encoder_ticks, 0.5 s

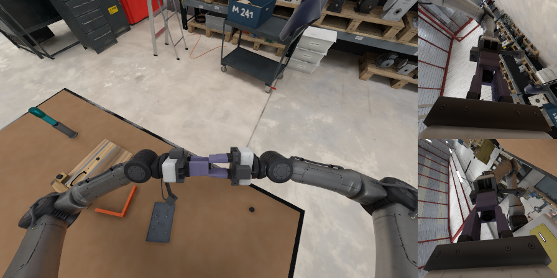R joints 57 49 -72 133 118 -13 -94, 358 -12 333, 1 100 0, -71 0 -71, 30. L joints 40 43 -53 133 104 -27 7, 358 12 332, -1 -100 0, 70 -1 -71, 21. Torso joints 337. Base. Head 0 60. Camera 227 0 709, 50 0 -87, 0 -100 0
2691,2604,1230,3565,3394,1895,982,30,2507,2539,1447,3561,3234,1740,2132,21,337,0,0,2048,2048,2731

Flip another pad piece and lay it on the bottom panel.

2649,2623,1279,3569,3423,1861,951,32,2508,2538,1447,3561,3233,1741,2132,15,337,0,0,2048,2049,2731
